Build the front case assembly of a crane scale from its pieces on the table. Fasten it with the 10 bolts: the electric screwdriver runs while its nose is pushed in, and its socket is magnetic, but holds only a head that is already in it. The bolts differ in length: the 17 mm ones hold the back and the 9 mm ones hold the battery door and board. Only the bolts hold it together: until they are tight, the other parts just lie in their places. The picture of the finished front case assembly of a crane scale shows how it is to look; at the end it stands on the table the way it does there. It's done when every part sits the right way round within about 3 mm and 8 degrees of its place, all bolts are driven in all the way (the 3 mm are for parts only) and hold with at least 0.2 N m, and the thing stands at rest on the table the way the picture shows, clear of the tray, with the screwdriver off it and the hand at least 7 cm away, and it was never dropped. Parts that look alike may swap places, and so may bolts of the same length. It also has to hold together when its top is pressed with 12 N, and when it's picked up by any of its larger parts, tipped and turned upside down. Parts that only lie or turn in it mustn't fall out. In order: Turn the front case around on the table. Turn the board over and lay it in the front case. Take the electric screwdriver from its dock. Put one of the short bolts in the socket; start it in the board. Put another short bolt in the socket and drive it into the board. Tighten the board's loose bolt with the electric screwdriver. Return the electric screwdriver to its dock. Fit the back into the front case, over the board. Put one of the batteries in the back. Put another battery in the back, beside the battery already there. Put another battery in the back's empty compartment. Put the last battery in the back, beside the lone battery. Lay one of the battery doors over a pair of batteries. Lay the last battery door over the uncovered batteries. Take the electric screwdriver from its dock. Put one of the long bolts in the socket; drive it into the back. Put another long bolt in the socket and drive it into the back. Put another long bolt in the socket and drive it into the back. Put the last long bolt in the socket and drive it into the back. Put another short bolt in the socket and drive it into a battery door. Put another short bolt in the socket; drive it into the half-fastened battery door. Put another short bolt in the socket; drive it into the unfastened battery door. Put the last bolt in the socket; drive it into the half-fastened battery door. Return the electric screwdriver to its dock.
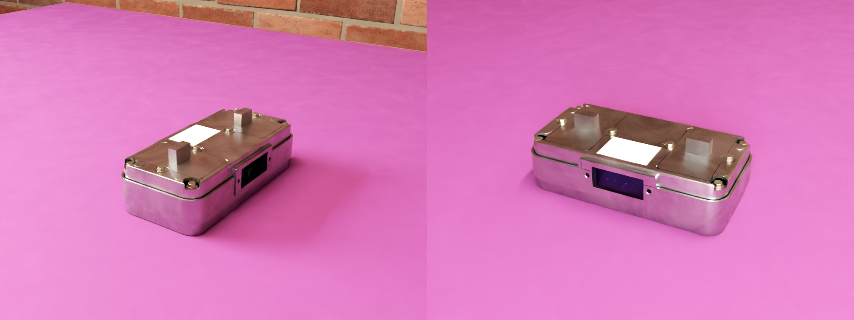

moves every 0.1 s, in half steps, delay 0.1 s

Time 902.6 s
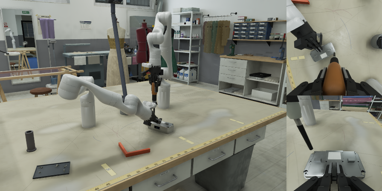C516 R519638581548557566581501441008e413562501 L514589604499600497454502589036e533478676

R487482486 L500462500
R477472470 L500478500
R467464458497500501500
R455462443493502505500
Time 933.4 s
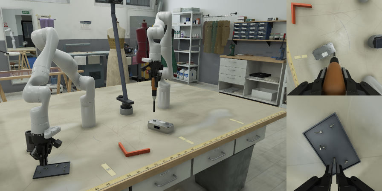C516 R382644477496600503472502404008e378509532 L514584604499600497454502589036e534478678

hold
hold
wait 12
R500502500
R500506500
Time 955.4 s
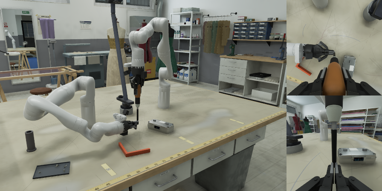C516 R486638578559516579580501440002e368589507 L487589581497600499546503589036e523490650

L498498499500464500500
L497498501498464499500
L500498500500464500500
L500496500500464500500
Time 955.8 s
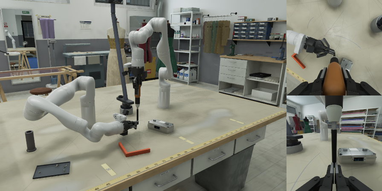C516 R486638578559516579580501440002e368589507 L487589581498600498520503598036e521489651

L500496500500464500500
L498498499498464499500
L500498500500464500500
L500496500500464500500
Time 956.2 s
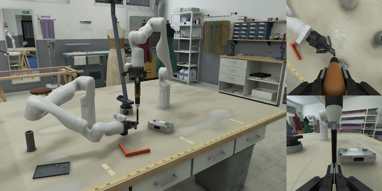C516 R486638578559516579580501440002e368589507 L487589581498600497493502600036e519489652

L500498500500464500500
L497496501498464499500
L498498499500464500500
L500498500500464500500
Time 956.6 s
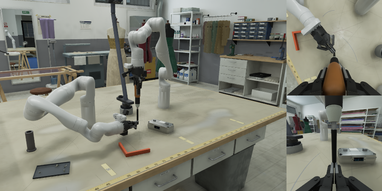C516 R486638578559516579580501440002e368589507 L487589581499600497466503594036e517489653

L500498500500464500500
L499496502498474499500
L500498500500498500500
L503498499500512500500
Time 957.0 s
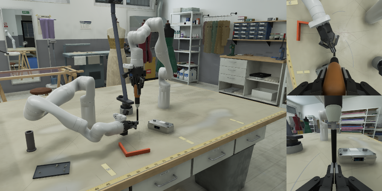C516 R486638578559516579580501440002e368589507 L487589581500600497447503585036e516489654

L501498498500510500500
L500498500
hold
hold
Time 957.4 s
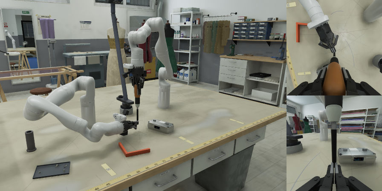C516 R486638578559516579580501440002e368589507 L487589581499600497452502588036e516490653

hold
hold
Le487500507
hold
hold
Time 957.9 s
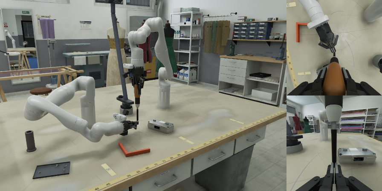C516 R486638578559516579580501440002e368589507 L487589581499600497452502588036e515490654

hold
hold
hold
hold
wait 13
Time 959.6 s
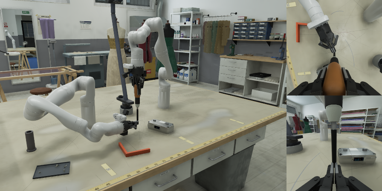C516 R486638578559516579580501440002e368589507 L487589581499600497452502588036e515490654

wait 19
R500502500500498500514
R500502500500498500503
hold
hold
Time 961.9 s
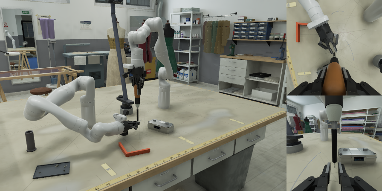C516 R486638578558516580581501441020e369589507 L487589581499600497452502588036e515490654

hold
hold
hold
hold
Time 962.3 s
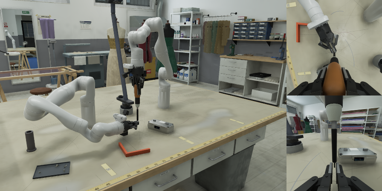C516 R486638578558516580581501441008e369589507 L487589581499600497452502588036e515490654

hold
hold
hold
hold
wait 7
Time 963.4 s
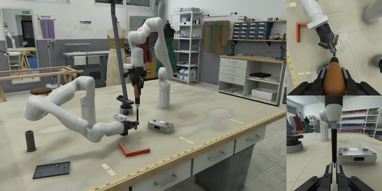C516 R486638578558516580581501441008e369589507 L487589581499600497452502588036e515490654

hold
hold
hold
hold
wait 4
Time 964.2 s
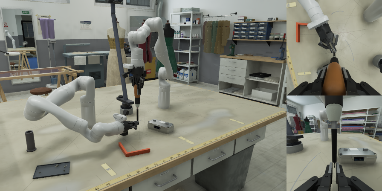C516 R486638578558516580581501441008e369589507 L487589581499600497452502588036e515490654

hold
hold
hold
hold
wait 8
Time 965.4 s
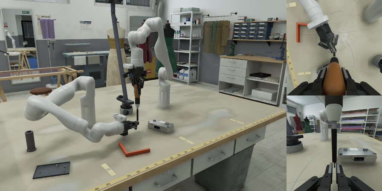C516 R486638578558516580581501441008e369589507 L487589581499600497452502588036e515490654

hold
hold
hold
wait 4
L507494508
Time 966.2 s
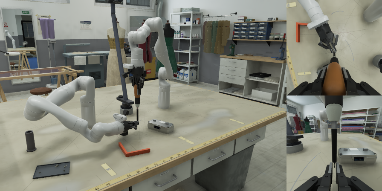C516 R486638578558516580581501441008e369589507 L487589581499600497452502588036e515490654

L519488516
L543484518502500501500
L568486513
L588494505
